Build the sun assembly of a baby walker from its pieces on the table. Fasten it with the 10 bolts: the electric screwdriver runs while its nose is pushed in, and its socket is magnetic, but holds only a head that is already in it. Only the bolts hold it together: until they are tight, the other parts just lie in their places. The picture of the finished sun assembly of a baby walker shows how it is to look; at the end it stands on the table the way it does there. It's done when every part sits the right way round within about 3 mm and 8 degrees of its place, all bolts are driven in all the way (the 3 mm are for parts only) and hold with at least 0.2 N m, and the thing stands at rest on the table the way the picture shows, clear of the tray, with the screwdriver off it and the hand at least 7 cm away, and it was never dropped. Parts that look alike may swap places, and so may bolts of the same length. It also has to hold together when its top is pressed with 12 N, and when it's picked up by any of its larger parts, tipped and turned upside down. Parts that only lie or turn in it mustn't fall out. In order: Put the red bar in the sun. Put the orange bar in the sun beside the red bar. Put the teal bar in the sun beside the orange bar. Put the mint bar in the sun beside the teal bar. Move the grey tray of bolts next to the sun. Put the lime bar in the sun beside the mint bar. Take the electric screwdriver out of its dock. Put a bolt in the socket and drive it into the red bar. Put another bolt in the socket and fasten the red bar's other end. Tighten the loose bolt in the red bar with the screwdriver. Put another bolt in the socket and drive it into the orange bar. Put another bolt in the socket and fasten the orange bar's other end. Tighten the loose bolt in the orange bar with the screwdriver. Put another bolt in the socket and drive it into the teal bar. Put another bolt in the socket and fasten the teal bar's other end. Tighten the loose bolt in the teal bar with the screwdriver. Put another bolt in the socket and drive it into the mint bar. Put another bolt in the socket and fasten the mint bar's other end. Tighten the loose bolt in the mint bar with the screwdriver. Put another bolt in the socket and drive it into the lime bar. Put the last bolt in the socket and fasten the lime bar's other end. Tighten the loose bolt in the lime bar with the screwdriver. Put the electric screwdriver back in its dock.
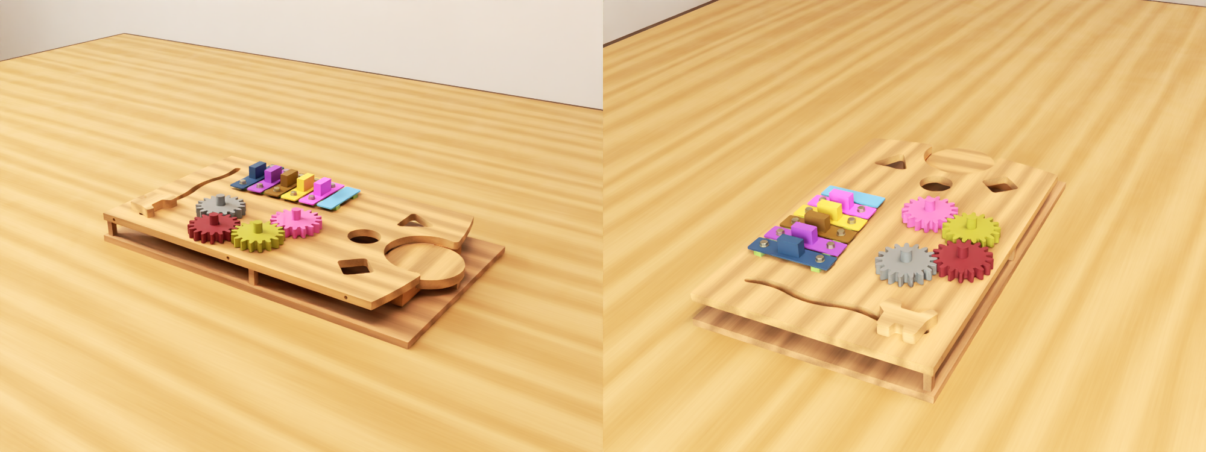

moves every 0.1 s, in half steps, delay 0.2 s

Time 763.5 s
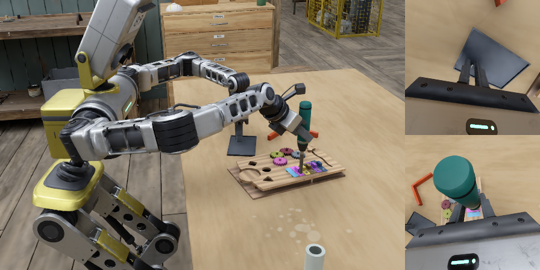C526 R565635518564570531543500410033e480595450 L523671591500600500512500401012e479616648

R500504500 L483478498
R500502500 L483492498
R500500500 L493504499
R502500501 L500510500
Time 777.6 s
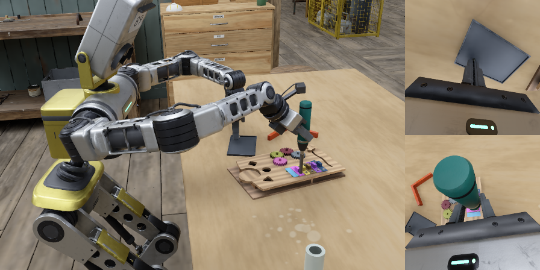C526 R565634518564570530543500410033e480595450 L521668590502600497507497400002e477615650

L544474462482528484500
L554476454482528484500e519494482
L559478451483528483500
L566480446485528481500
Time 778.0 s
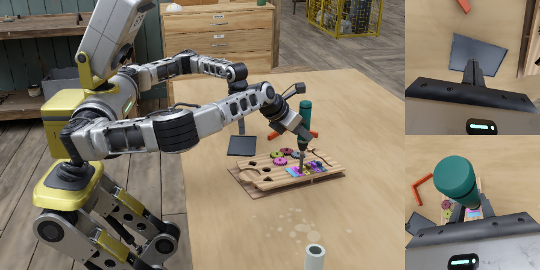C526 R565634518564570530543500410033e480594450 L530661582511598481482483403002e479615648

L571486440485528481500
L577486437484528478500
L579488437486526477500
L581492438486526477500
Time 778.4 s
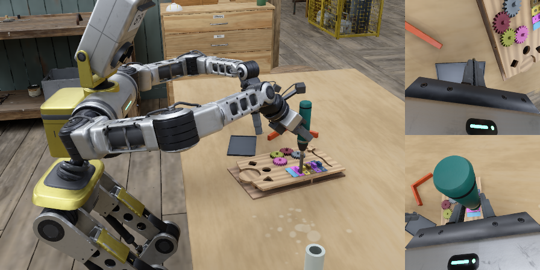C526 R565634518564570530543500410033e480594450 L546657569519592467458477412002e487616640

L580494439487526475500
L578496441488524474500
L575498441488524474500
L569502446488524474500
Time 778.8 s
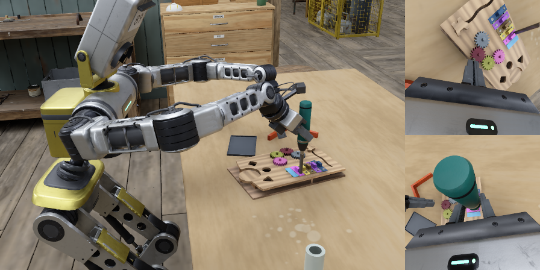C526 R565634518564570530543500410033e480594450 L561656557526586455440478423002e494619627

L561506452488522471500
L553512458489520470500
L543514466491520471500
L531518474491520471500
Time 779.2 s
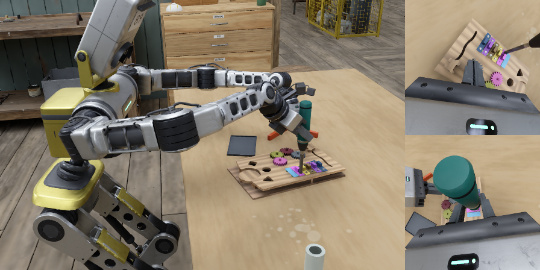C526 R565634518564570530543500410033e480594450 L576657546533575443424486437002e498623615

L520520483491518471500
R500502500 L509522492495510482500
L503520497
L500514500
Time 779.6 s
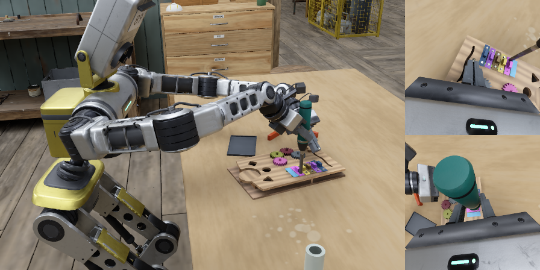C526 R565634518564570530543500410033e480594450 L582661541539564434414500449002e497629613

L500510500
hold
L500502500
L500502500
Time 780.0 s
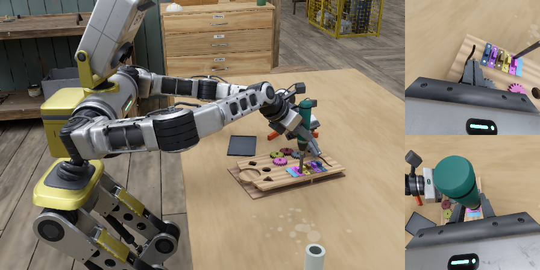C526 R565634518564570530543500410033e480594450 L582663541540564434414501449002e497631612

hold
hold
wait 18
R500500500499496502500 L500504500
R500500500500494500500 L500506500
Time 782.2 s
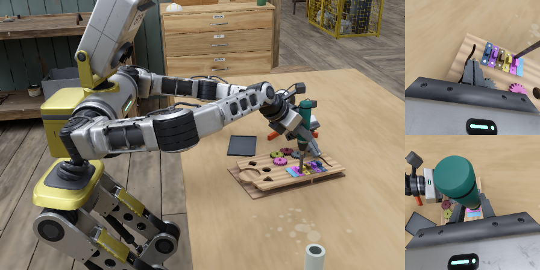C526 R565634518564570530543500410033e480594450 L582664541540564434414501449002e497631612

R500500500500492500500 L500506500
R500498500500492500500 L498506499
hold
R500496500
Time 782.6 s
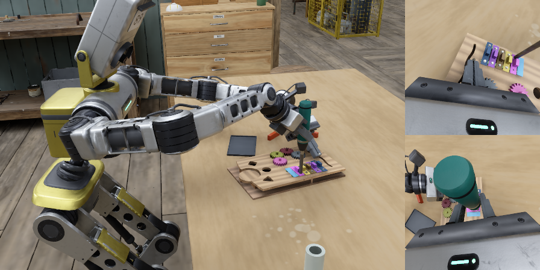C526 R565634518562570534548500412033e480595449 L582664541540563434414501449002e497631612

R500494500
R500490500
R500484500
R498476499500500500500
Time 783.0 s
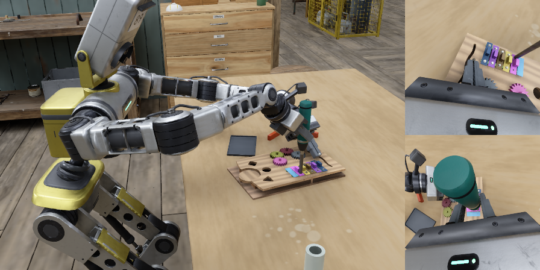C526 R565634518562571534548500412033e480595449 L582664541540563434414501449002e497631613

R497474500
R496466505
R488458516
R478452531500502500500 L498502499
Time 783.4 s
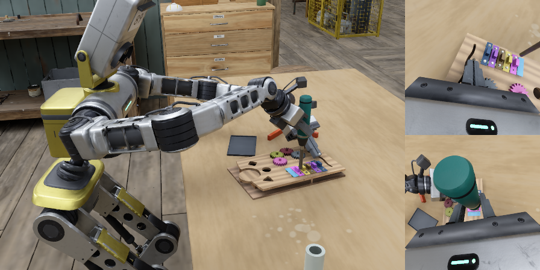C526 R565628519562571534548500412033e479593450 L582664541540563434414501449002e497631613

R468448549 L497488500500502500500
R462450562501502498500 L492470503496506499500
R456454568501502498500 L474456514487516497500
R455458570 L454458529481524497500
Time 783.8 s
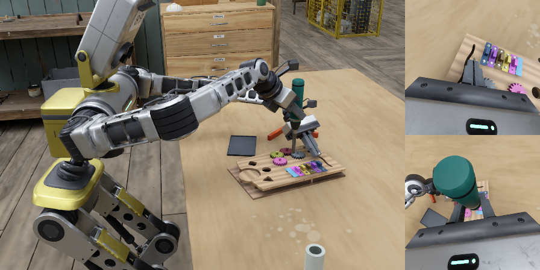C526 R557617530563570533546500411033e479586454 L580660541538561431412500452002e497630614

R452464570500502500500 L438464547479524497500
R452468570e496460544 L426472555479522497500
R452472573 L419478556480520496500
R454478574498502499500 L416482557481520494500
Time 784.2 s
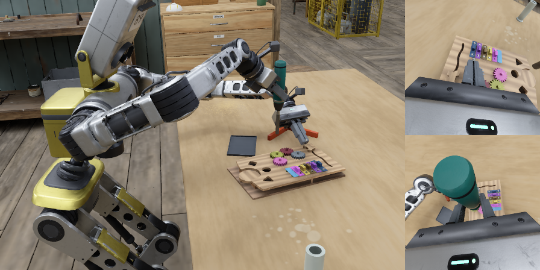C526 R547609546563570532545500411033e479578463 L566653551527549417405497467002e490635629

R455484570 L412484555483520495500
R457488561501502498500 L410488554481518497500
R462498552 L412492548480520496500
R472510542 L418494542478522494500
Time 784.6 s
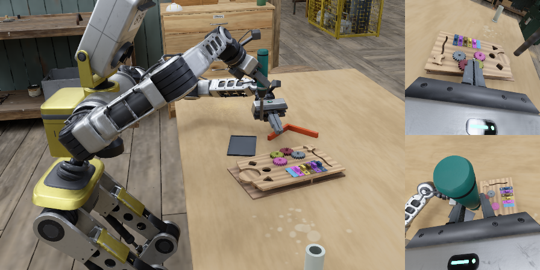C526 R538606559564570531544500410033e478572474 L549650562518538409402497479002e476640645

R483524525500502500500 L427498526476522495500
R492528512 L441500510476520495500
R497520503 L466502494483516495500
R500510500 L483502486490510496500
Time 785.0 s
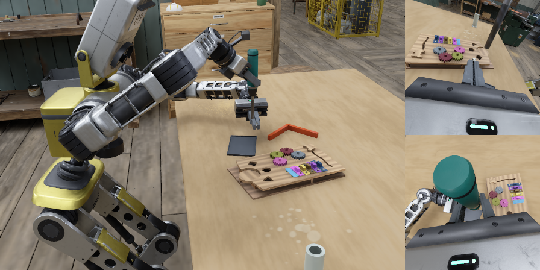C526 R534611566565570531543500410033e479572479 L534649568505522402400499495002e465645651

R500504500 L496502486
R499502502 L499502492
R498502499
L500500497
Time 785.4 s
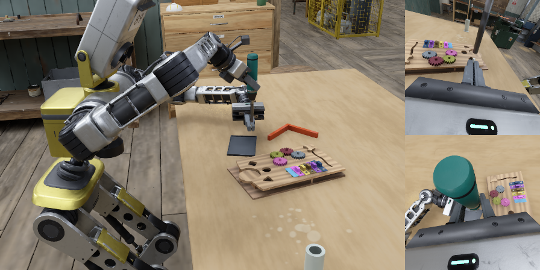C526 R534613566564570531543500410033e479573479 L532649565501517401400500499002e466647650

L501502498
hold
L500498500
L500498500
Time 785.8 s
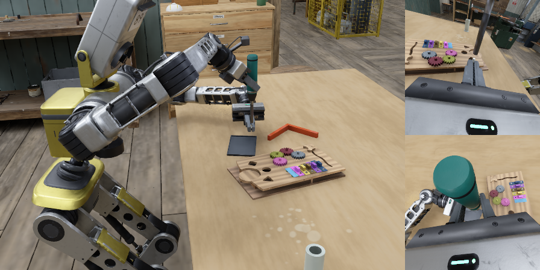C526 R534613566564570531543500410033e479573479 L532650565501517401400500499002e466647649

hold
L500500500
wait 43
R499502502
R499508504
R499510504
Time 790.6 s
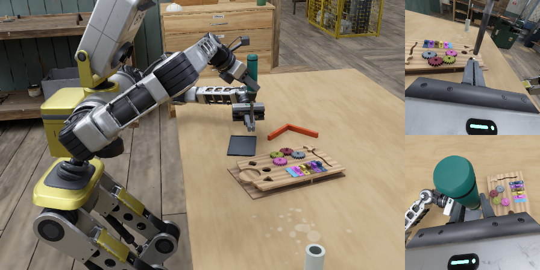C526 R534613566564570531543500410033e479573479 L532649565501517402400500499002e466647649

R499506502
hold
R500502500
hold
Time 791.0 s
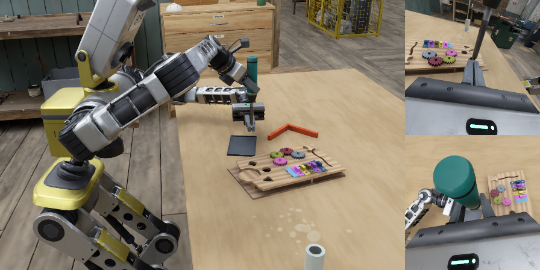C526 R534615566564570531543500410033e480573480 L532649565501517402400500499002e466647649

hold
R497498500
R497500500
R500500500
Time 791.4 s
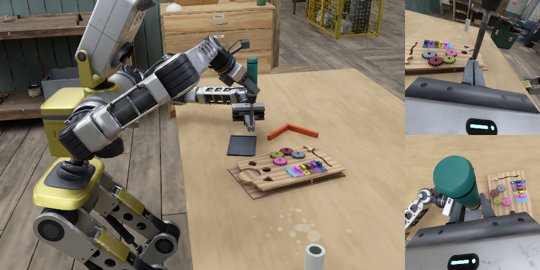C526 R534615566564570531543500410033e480574480 L532649565501517402400500499002e466647649

R499500502
R499500502
R500500500
hold
